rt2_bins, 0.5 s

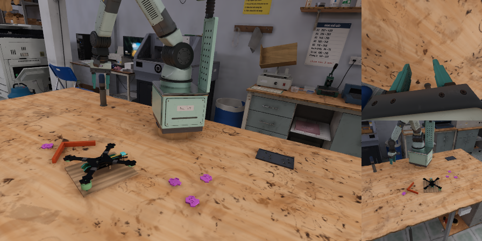R 352 -176 960, 6 -9 -99, 100 3 6, 52. Camera 286 953 1220, -29 -88 -37, -96 29 7

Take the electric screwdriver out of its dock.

0 130 43 142 136 130 74 114
